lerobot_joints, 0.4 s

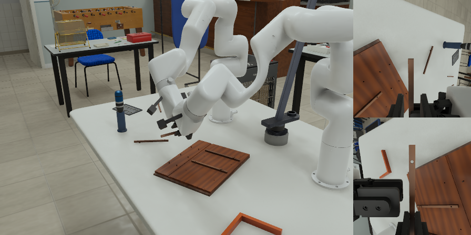R joints 70 4 -46 130 67 48 -24, 463 -16 184, 0 71 -70, 0 -70 -71, 6. L joints 13 7 9 124 60 48 -20, 501 26 195, 0 -71 -71, 0 -71 71, 22. Camera 1018 978 688, -44 -81 -39, -88 48 -3
{"right_j1.pos": 70.3, "right_j2.pos": 4.3, "right_j3.pos": -45.7, "right_j4.pos": 130.3, "right_j5.pos": 67.4, "right_j6.pos": 47.7, "right_j7.pos": -23.6, "right_grip.pos": 6, "left_j1.pos": 13.0, "left_j2.pos": 6.8, "left_j3.pos": 9.2, "left_j4.pos": 123.9, "left_j5.pos": 59.9, "left_j6.pos": 47.6, "left_j7.pos": -19.7, "left_grip.pos": 24}

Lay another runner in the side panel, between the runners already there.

{"right_j1.pos": 72.4, "right_j2.pos": 2.9, "right_j3.pos": -44.4, "right_j4.pos": 131.8, "right_j5.pos": 63.2, "right_j6.pos": 43.0, "right_j7.pos": -13.6, "right_grip.pos": 0, "left_j1.pos": 6.9, "left_j2.pos": -0.3, "left_j3.pos": 3.8, "left_j4.pos": 129.1, "left_j5.pos": 55.9, "left_j6.pos": 56.8, "left_j7.pos": -23.9, "left_grip.pos": 24}
